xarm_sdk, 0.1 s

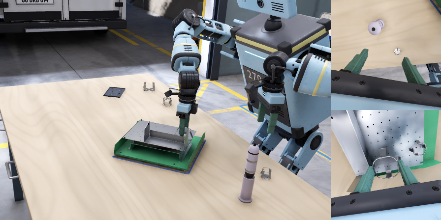R 486 -4 880, 1 0 -100, -71 -70 -1, 55. L 378 331 1033, -1 0 -100, -34 -94 0, 79. Base. Camera 1233 1178 1546, -45 -81 -39, -89 46 6
right.set_servo_cartesian([486.3, -4.3, 879.7, -179.7, -0.3, -45.5])
right.set_gripper_position(427)
left.set_servo_cartesian([378.1, 330.9, 1032.5, 179.9, 0.3, -19.9])
left.set_gripper_position(608)
base.move(0.0, 0.0, 0.0)

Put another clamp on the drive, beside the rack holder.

right.set_servo_cartesian([486.7, -5.7, 878.7, -179.7, -0.3, -45.5])
right.set_gripper_position(377)
base.move(-0.2, -0.2, 0.0)
